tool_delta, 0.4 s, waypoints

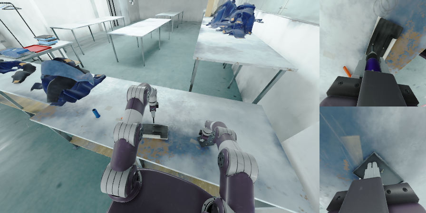R 370 874 449, 0 100 0, 40 0 92, 2. L -56 686 591, 0 100 0, 9 0 -100, 37. Base. Camera 889, 0 71 70, 100 0 0

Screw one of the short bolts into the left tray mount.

R501499490500501502498 L503508499499504500463 B500500500
